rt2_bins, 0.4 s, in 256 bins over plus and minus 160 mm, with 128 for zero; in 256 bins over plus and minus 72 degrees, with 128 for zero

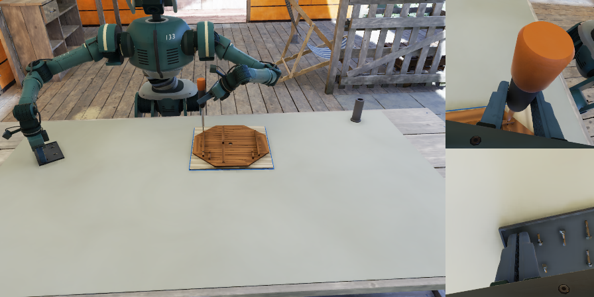R 466 -453 15, 0 1 -100, -85 -52 0, 2. L 323 188 185, -28 -75 -59, -94 35 0, 29. Base. Camera 1610 221 793, -83 3 -55, 5 100 -1

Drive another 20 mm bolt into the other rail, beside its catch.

0 128 128 128 128 128 128 255 127 128 126 128 128 128 255 128 128 128
